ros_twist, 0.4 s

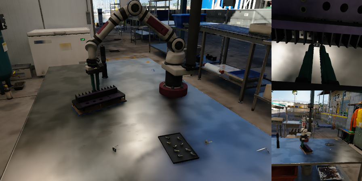R 459 -46 67, 1 -2 -100, 96 29 0, 13. Camera 518 965 480, -25 -88 -40, -96 29 -2

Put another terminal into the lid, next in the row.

twist: {linear: {x: 0.001, y: 0.004, z: -0.007}, angular: {x: 0.00, y: 0.00, z: 0.00}}
gripper: {position: 0.010}
